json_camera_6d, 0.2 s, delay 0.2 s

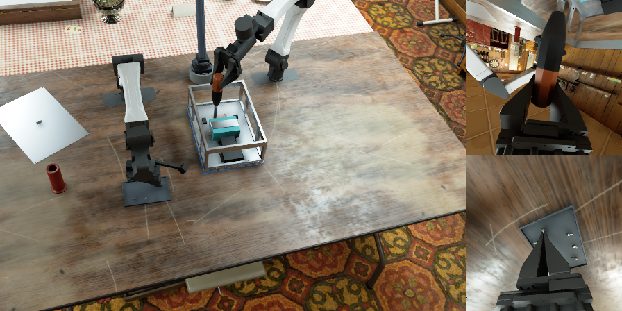R -245 96 1561, -4 62 78, 1 78 -62, 2. L -55 -239 1594, -60 76 -25, 79 52 -32, 34. Camera 2071, 9 -62 -78
{"right": {"position": [-0.245, 0.096, 1.561], "rotation": [0.999, 0.021, 0.039, 0.008, 0.785, -0.620], "gripper": 0.002}, "left": {"position": [-0.055, -0.239, 1.594], "rotation": [0.115, 0.393, 0.912, 0.788, 0.523, -0.324], "gripper": 0.034}}

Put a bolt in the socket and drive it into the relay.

{"right": {"position": [-0.245, 0.096, 1.561], "rotation": [0.999, 0.022, 0.040, 0.008, 0.785, -0.620], "gripper": 0.000}, "left": {"position": [-0.055, -0.236, 1.596], "rotation": [0.115, 0.393, 0.912, 0.788, 0.523, -0.325], "gripper": 0.024}}
